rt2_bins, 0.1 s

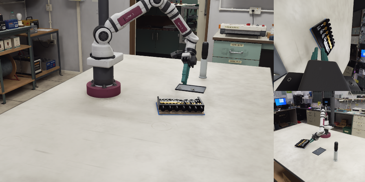R 389 71 85, 4 -72 -69, -24 -68 69, 10. Camera 661 -1350 532, -32 89 -33, 94 34 1

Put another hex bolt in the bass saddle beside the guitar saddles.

0 128 133 128 139 111 110 210
